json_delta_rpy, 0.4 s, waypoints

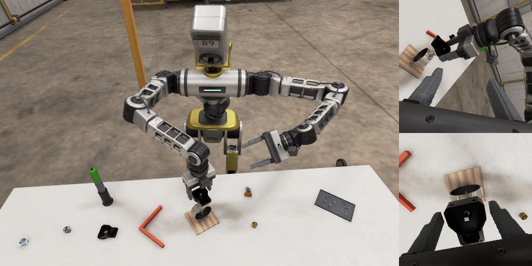R 492 -34 183, 0 0 -100, -56 83 0, 72. L 425 144 319, 21 -91 -35, -54 -41 74, 70. Base. Camera 1024 25 944, -75 -7 -65, -7 100 -3

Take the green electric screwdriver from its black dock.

{"right": {"position": {"x": 0.0, "y": -0.2, "z": 17.1}, "rotation": {"roll": 0.0, "pitch": -0.1, "yaw": 0.0}, "grip": 0.62}, "left": {"position": {"x": 0.0, "y": 0.0, "z": 0.1}}}
